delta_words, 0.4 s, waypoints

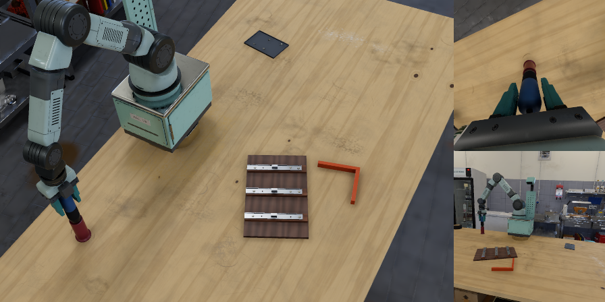R -525 1296 912, 0 100 0, 65 0 76, 48. Camera 1465, -5 77 64, 100 6 0

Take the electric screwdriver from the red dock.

R down 5 ccw 1 close 40
